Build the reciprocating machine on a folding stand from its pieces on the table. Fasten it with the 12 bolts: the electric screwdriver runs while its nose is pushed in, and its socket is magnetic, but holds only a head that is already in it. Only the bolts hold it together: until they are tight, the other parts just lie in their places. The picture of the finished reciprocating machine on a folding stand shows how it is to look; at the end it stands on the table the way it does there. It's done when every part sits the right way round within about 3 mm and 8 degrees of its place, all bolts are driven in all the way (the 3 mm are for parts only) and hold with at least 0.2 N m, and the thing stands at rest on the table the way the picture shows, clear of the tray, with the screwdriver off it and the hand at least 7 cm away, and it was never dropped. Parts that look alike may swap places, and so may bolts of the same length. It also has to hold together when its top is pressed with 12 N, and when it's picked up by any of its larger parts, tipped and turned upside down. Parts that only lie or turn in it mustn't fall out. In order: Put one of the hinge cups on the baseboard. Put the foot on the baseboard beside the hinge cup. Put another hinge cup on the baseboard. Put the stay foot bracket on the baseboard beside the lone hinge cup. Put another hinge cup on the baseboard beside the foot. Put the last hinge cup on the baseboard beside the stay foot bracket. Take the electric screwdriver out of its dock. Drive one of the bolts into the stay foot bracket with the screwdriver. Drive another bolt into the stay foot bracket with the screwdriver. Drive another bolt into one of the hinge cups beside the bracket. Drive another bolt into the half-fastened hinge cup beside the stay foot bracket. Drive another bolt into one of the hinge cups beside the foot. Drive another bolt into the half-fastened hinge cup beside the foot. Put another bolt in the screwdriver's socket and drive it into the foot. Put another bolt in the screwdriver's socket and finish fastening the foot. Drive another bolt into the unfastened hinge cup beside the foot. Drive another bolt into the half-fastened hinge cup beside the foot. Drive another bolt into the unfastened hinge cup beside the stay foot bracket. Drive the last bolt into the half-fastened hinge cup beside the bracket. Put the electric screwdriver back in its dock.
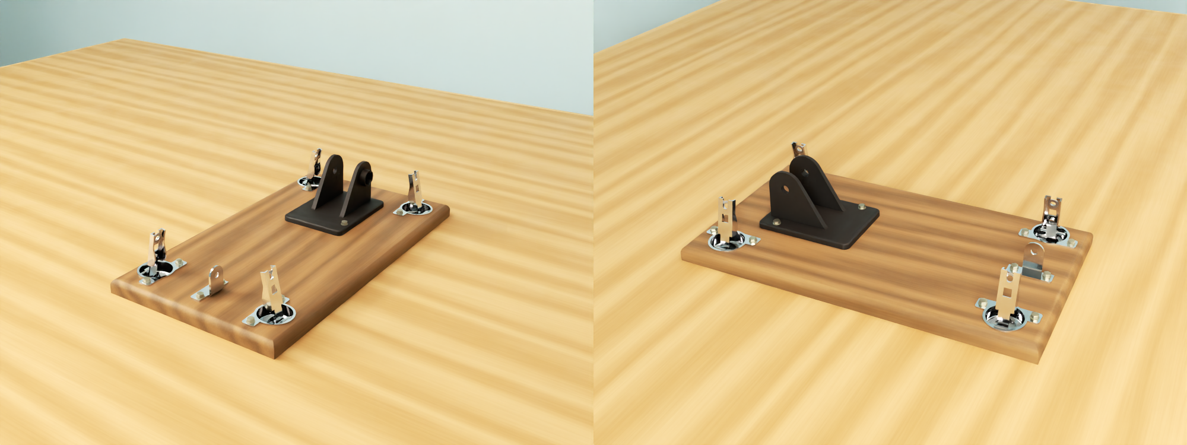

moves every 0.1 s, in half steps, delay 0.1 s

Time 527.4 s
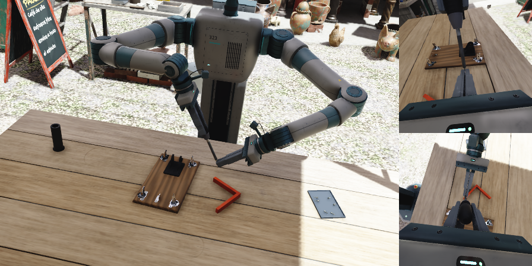C533 R515687545547588490484498401033e415637602 L533721542423562516520500598002e657657571

R478514508497500483500
R495506505
R504502503
R506498503
R506496503
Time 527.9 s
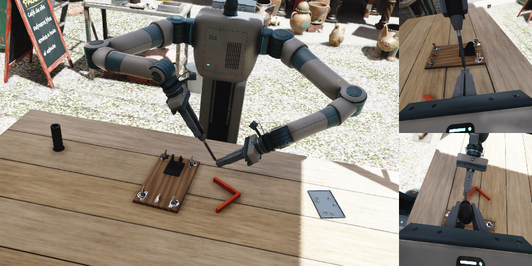C533 R513689546553584489484498401033e411642606 L533721542423562516520500598002e657657571

R506496503
R510494502501500504500
R520488500503500515500
R529484498505500525500
R525484497506500524500
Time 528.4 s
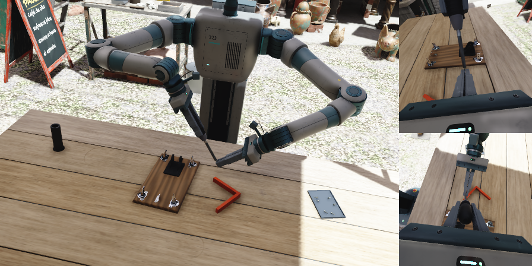C533 R515688545547588490483498401033e415638602 L533721542423562516520500598002e657657571

R517490497503500515500
hold
hold
hold
hold
